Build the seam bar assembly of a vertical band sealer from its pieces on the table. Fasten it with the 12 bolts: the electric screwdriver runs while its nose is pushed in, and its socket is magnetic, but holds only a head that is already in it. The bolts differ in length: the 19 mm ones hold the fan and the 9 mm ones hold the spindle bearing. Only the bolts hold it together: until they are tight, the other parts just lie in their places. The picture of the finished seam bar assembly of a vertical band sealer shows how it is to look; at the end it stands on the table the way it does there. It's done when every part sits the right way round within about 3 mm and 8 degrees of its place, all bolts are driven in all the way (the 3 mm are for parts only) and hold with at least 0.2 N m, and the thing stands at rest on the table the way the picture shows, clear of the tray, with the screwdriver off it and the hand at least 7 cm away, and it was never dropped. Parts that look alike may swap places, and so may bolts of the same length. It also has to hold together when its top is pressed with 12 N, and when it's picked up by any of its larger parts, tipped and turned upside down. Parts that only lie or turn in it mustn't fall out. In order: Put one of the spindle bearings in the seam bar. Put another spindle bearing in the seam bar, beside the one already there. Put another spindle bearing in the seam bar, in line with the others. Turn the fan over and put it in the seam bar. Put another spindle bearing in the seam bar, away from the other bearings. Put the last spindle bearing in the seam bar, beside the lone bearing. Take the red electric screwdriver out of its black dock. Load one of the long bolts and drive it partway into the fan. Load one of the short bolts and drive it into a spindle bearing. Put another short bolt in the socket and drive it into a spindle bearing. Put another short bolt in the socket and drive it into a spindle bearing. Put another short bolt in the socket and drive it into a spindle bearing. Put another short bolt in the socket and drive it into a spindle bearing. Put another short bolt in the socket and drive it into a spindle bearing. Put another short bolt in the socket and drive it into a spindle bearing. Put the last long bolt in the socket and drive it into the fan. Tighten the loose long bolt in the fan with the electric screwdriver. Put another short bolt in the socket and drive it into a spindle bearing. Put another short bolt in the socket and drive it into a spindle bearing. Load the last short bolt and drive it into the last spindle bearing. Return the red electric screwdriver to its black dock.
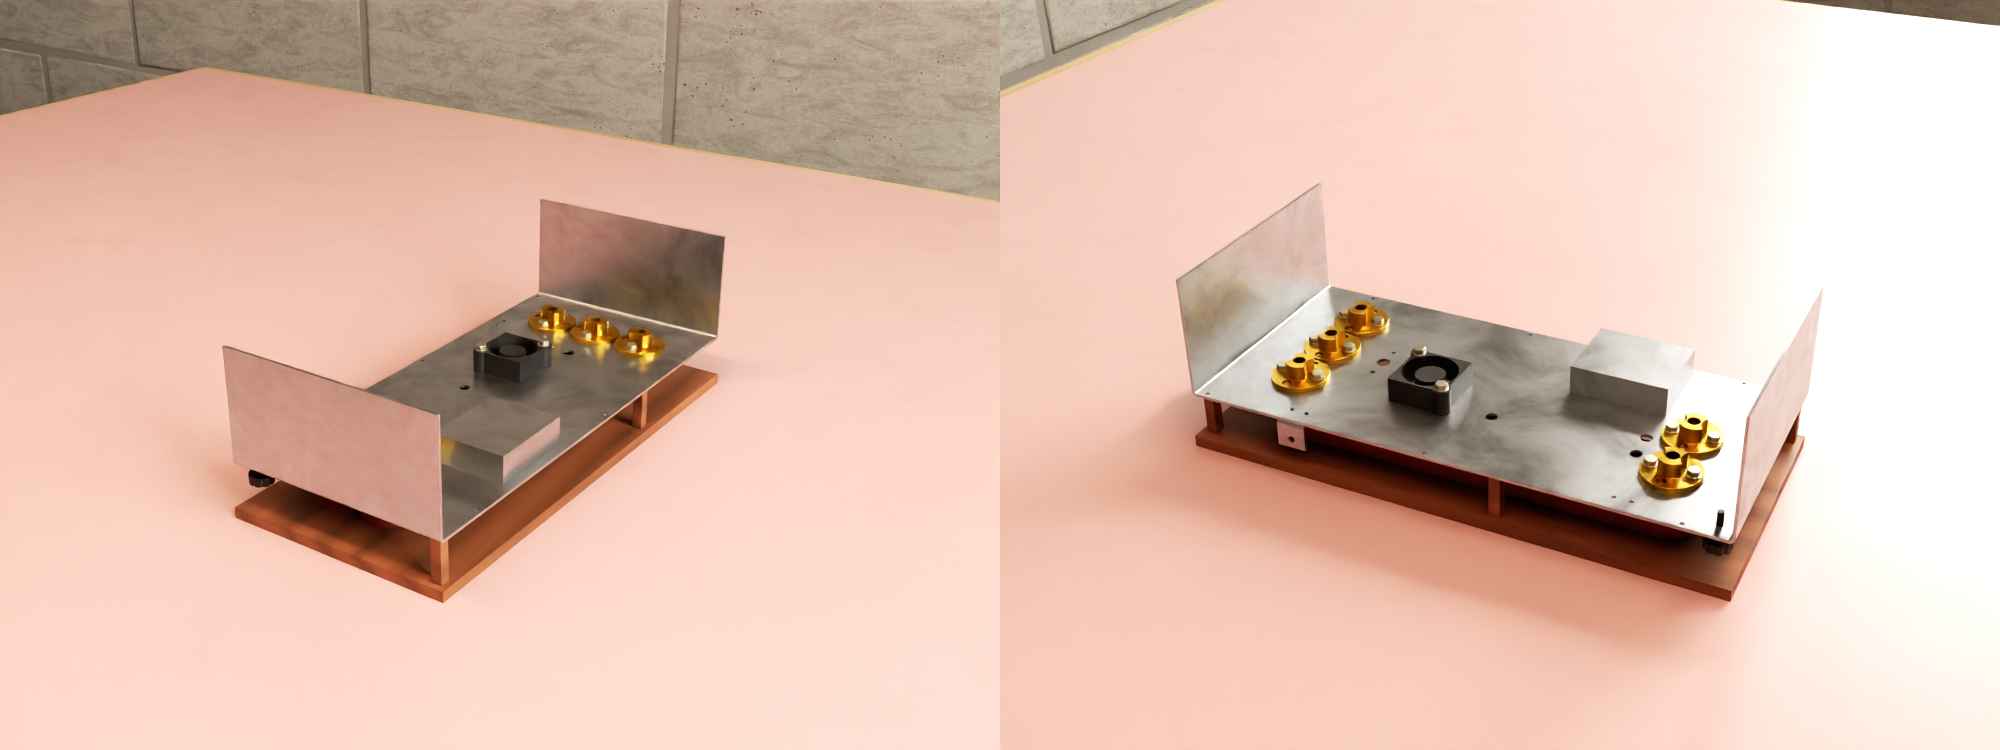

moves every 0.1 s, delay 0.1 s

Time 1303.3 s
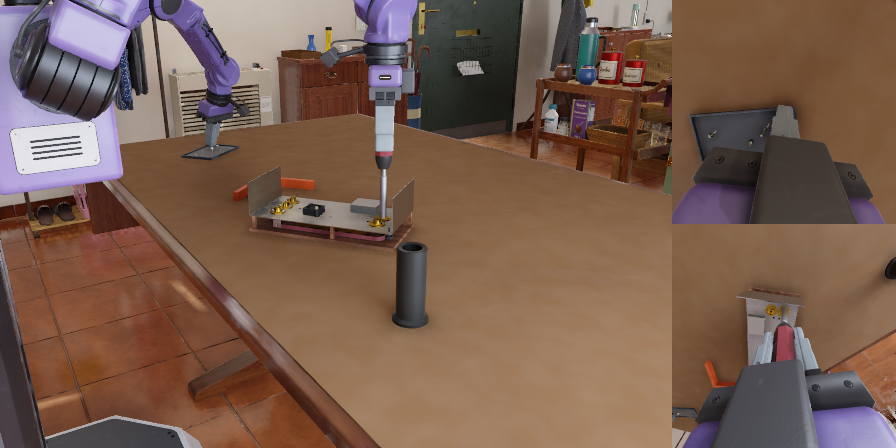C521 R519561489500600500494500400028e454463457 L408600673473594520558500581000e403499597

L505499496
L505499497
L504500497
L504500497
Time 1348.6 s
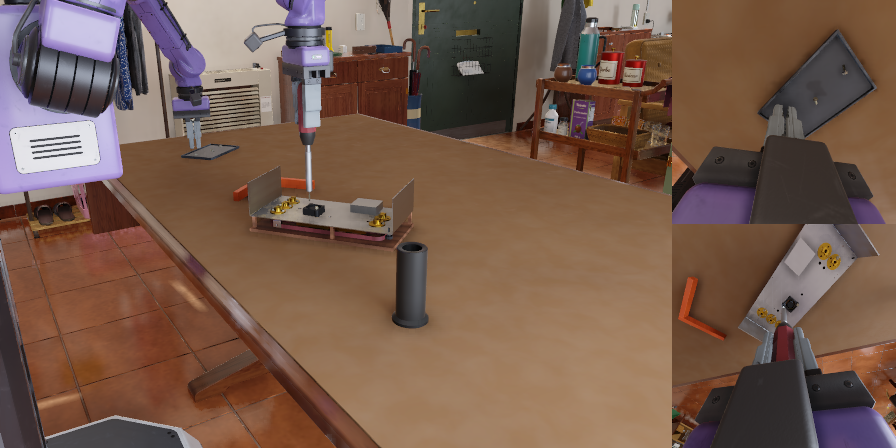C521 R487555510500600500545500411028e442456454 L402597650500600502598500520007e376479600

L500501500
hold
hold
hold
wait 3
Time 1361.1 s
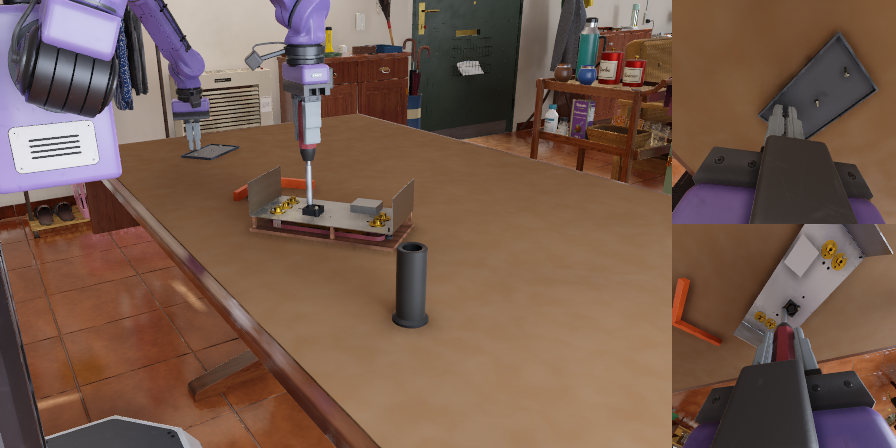C521 R487562510500600500545500411028e442457459 L401597650500600503598499520007e376479600

hold
hold
hold
hold
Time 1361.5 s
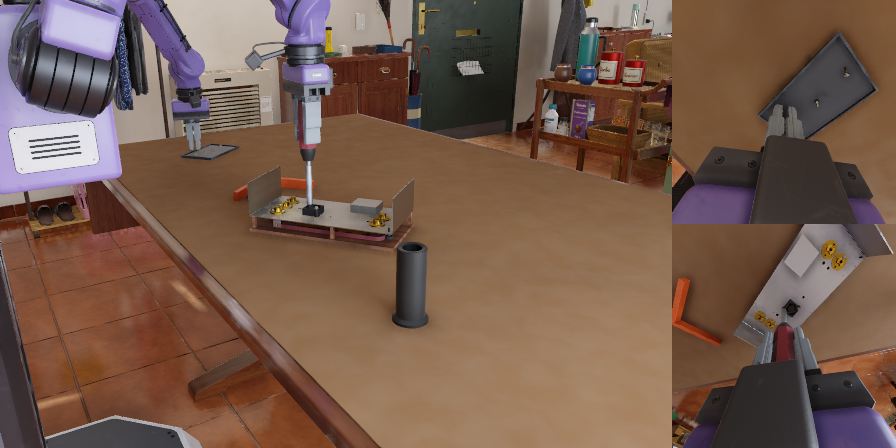C521 R487562510500600500545500411028e441458460 L401597650500600503598499520007e376479600

hold
R500505500
R500502499
R500500500
R500497500
R500495500
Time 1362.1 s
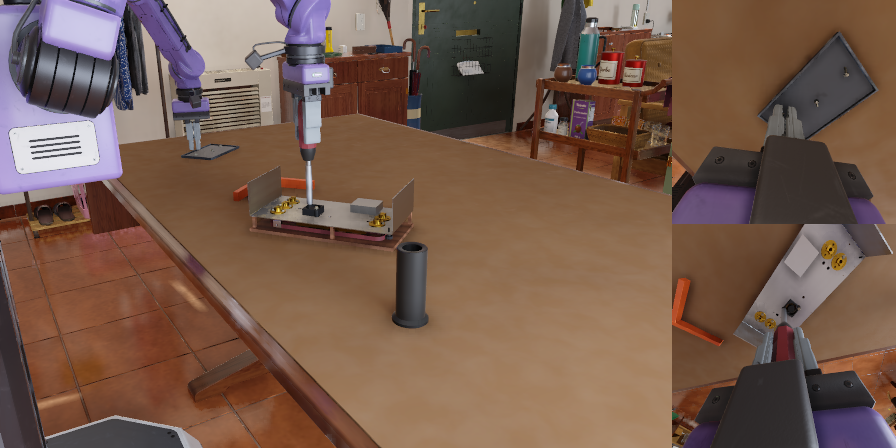C521 R487562510500600500545500411028e441457460 L402597650500600503598499520007e376479600

R500493500
R500490500
R499487500
R499490499
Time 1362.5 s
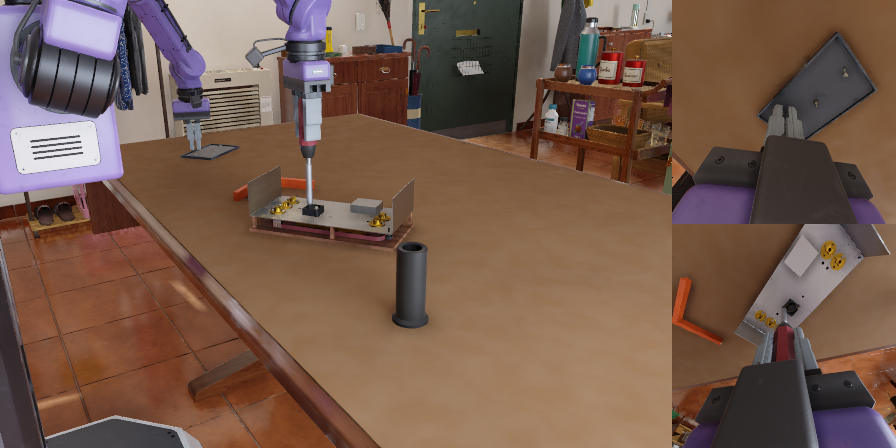C521 R487559510499600500545500411028e440457459 L402597651500600503598500520007e376479600

hold
R500498500
hold
hold
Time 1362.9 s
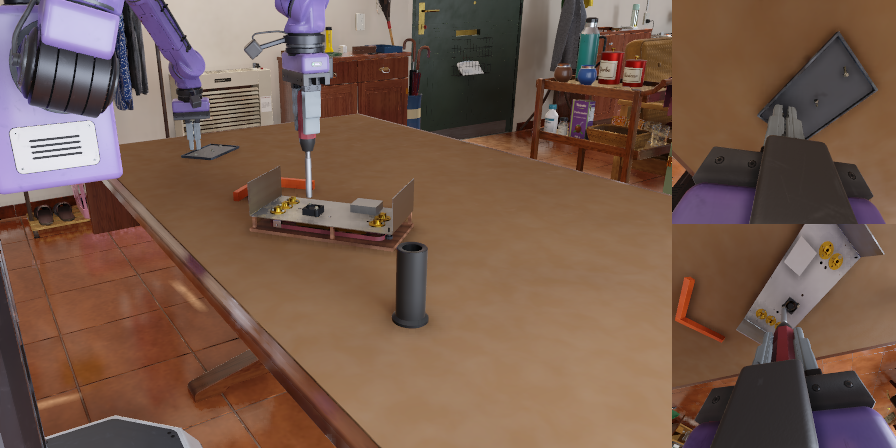C521 R487558510500600500545500411028e439456458 L402597650500600503598499520007e376479600

hold
hold
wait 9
R500499498
R502500494
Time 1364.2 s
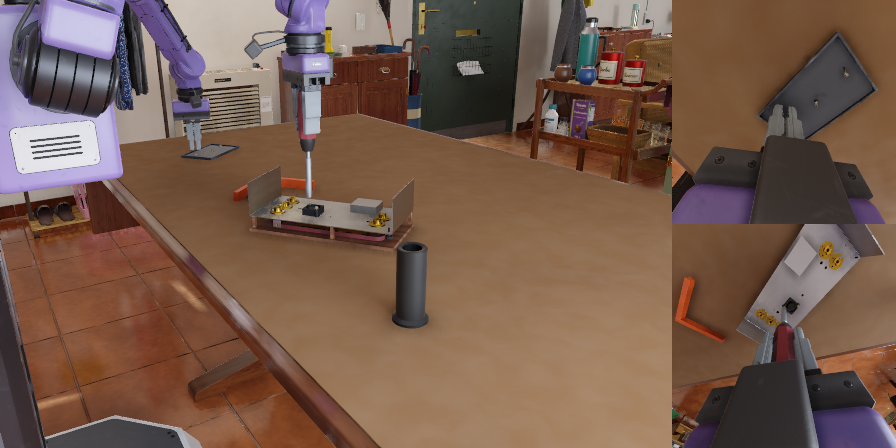C521 R487558510500600500545500411028e439456458 L402597650500600503598499520007e376479600

R505500489
R507500484
R508500482
R508500482
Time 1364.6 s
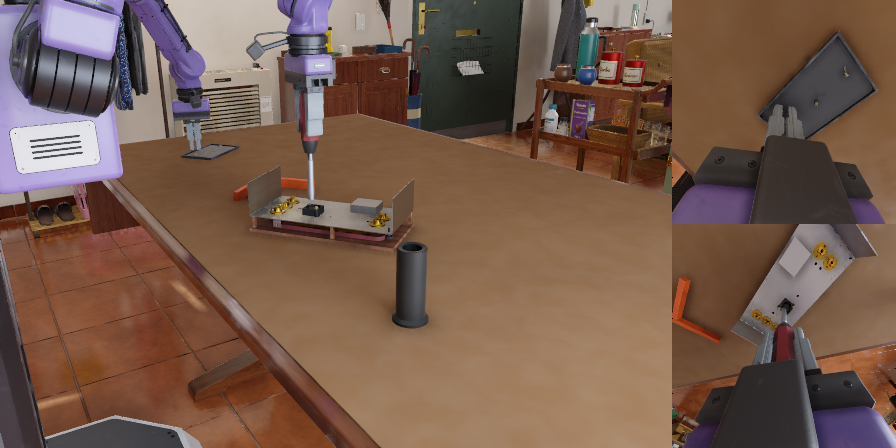C521 R489558505499600500545500411028e440456456 L402597650500600503598499520007e376479600

R506499485
R504499491
hold
hold
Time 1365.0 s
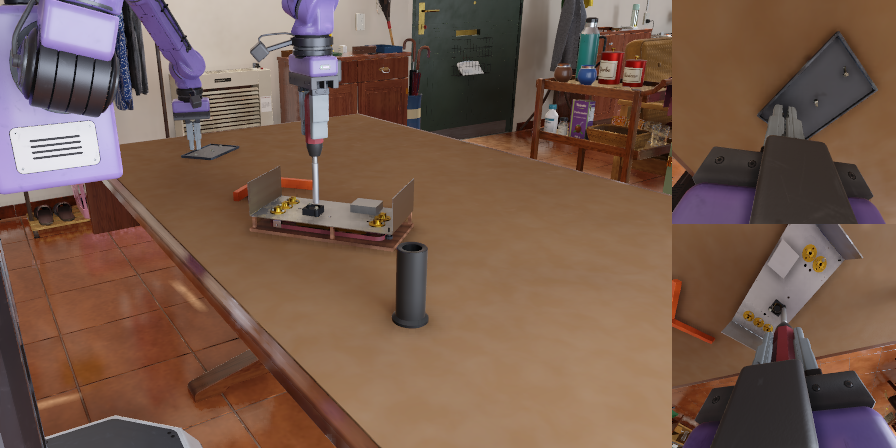C521 R491558502500600500545500411028e441455454 L402597650500600503598499520007e376479600

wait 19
R500501499
R500502499
R500503499
R500503499
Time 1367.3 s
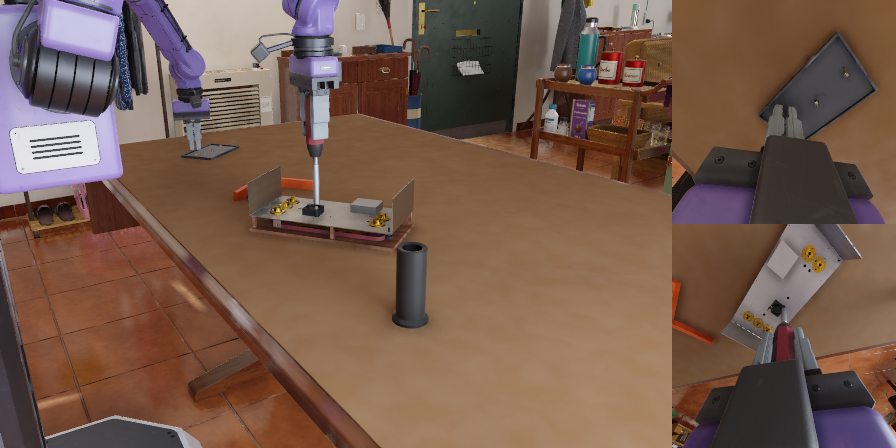C521 R491559502500600500545500411028e441456454 L402597650500600503598499520007e376479600

R500503499
R499503499
R500503499
R500503500
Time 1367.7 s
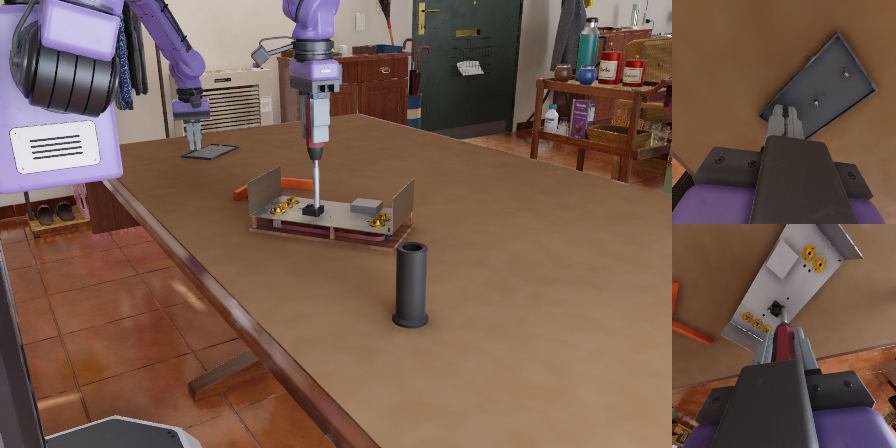C521 R491560501500600500545500411028e441456454 L402597650500600503598499520007e376479600

R500499500
hold
hold
hold
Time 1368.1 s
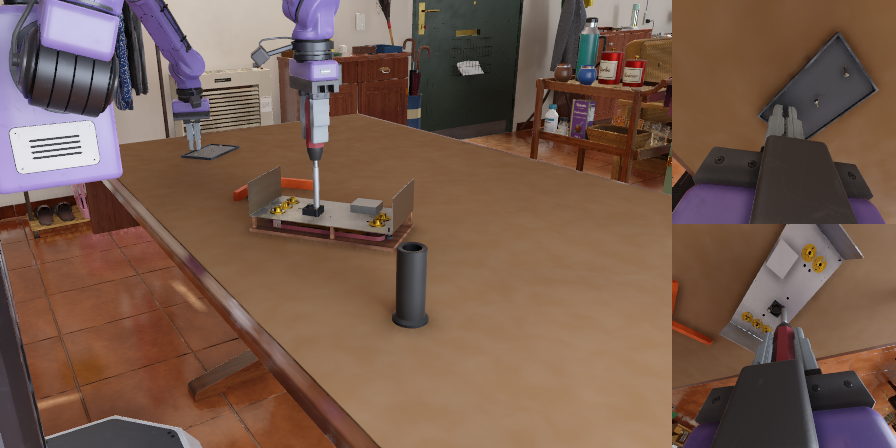C521 R491560502499600500545500411028e441456454 L402597650500600503598499520007e376479600

hold
hold
hold
hold
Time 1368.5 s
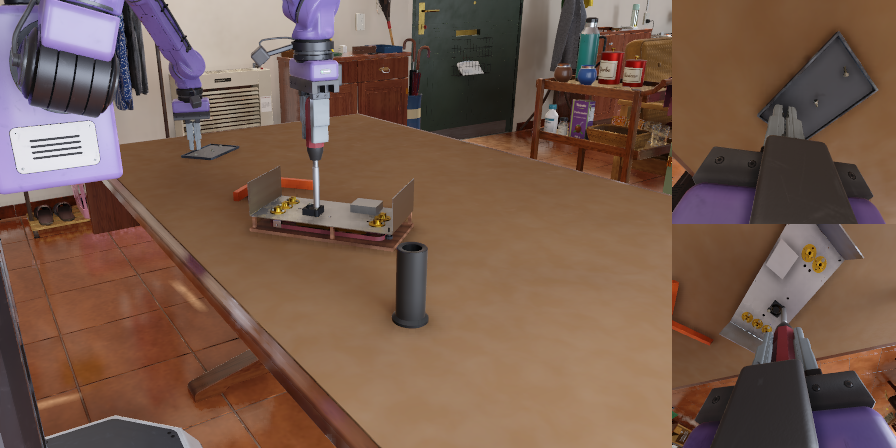C521 R491560502500600500545500411028e441456454 L402597650500600503598499520007e376479600

hold
hold
R500500500
R500503500
R500507499
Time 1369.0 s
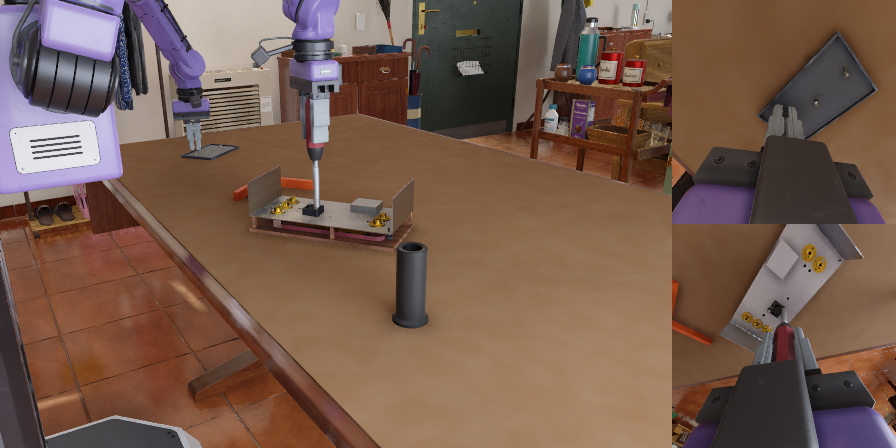C521 R491560502500600500545500411028e441456455 L402597650500600503598499520007e376479600

R500510499
hold
R500506500
R500505500
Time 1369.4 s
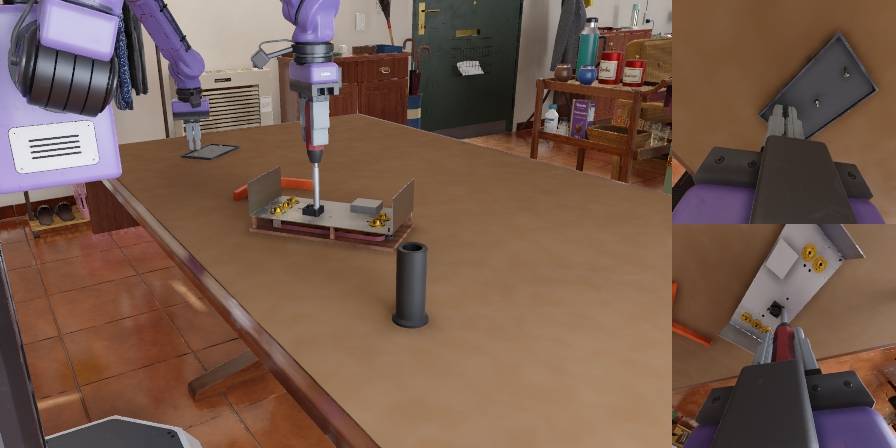C521 R490561501499600500545500411028e442456455 L401597650500600503598499520007e376479600

R501504500501500500500
R500504499
hold
R500504500
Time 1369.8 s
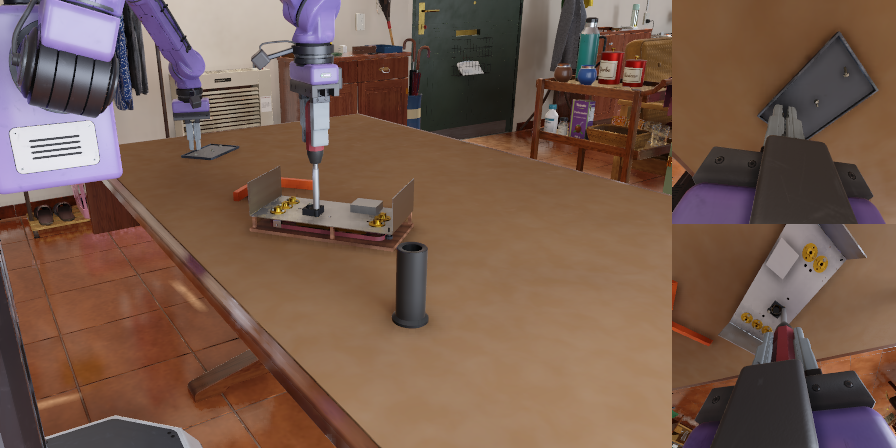C521 R491561501500600500545500411028e442456455 L402597650500600503598499520007e376479600

R500504500
R500505500
hold
hold
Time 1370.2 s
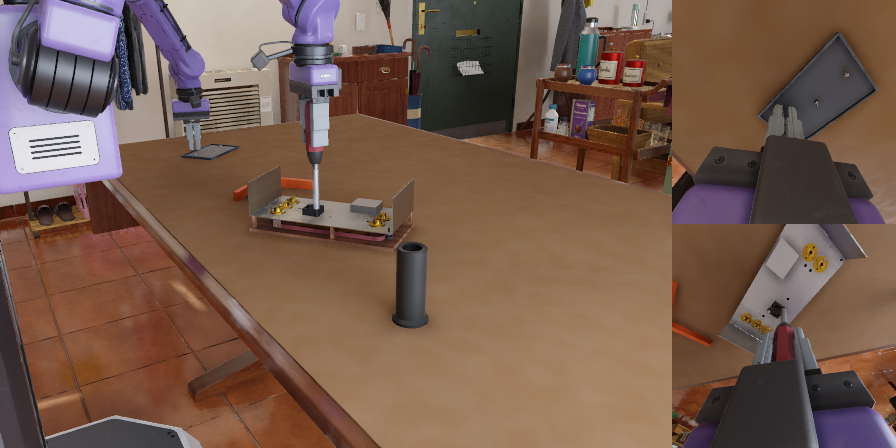C521 R491561501500600500545500411028e442456455 L402597650500600503598499520007e376479600

hold
R500505500
hold
hold
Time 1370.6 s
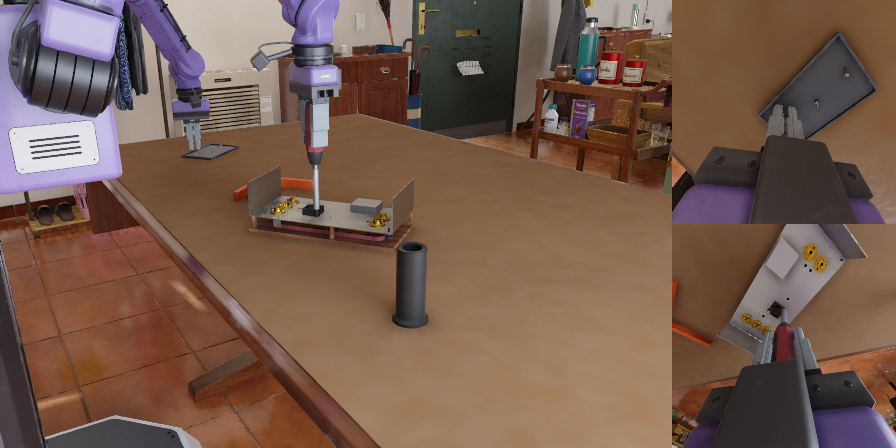C521 R490562501500600500545500411028e442456455 L402597650500600503598499520007e376479600

hold
hold
R500505500
hold
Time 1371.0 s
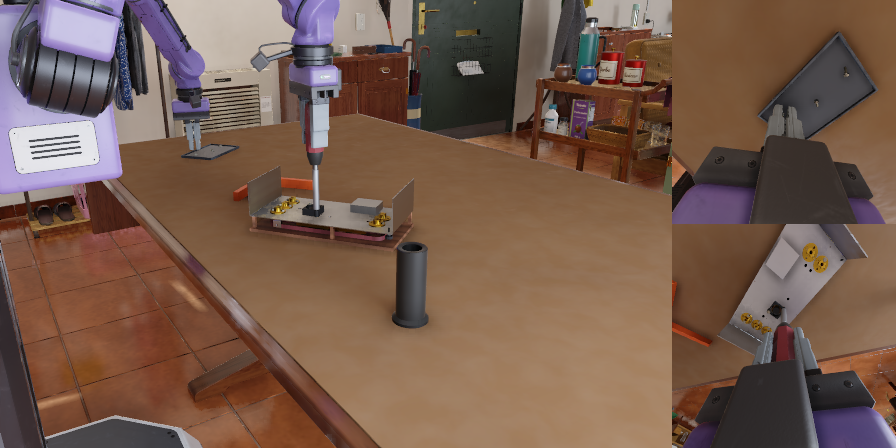C521 R490562501500600500545500411028e442456455 L402597650500600503598499520007e376479600

hold
R500505500
hold
hold
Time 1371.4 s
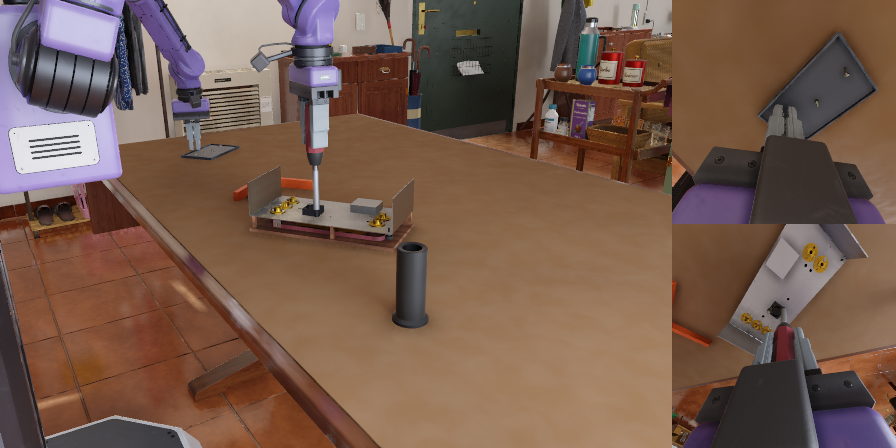C521 R490562501500600500545500411028e442456455 L402597650500600503598499520007e376479600

R501505500
hold
hold
R500505500
